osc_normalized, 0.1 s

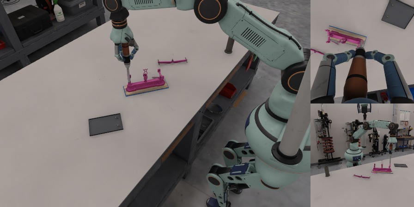R 613 184 229, -3 -1 -100, 78 63 -3, 22, tips 0 -26 145, 14 7 143, -14 7 143. Base. Camera -13 787 836, 42 -55 -73, -80 -60 -1

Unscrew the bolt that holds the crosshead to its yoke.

[-0.005, 0.006, 0.000, 0.001, 0.000, 0.264, 0.91, 0.000, 0.000, 0.000, 0.000, 0.000, 0.000, 0.000, 0.000, 0.000, 0.000, 0.000, 0.000]
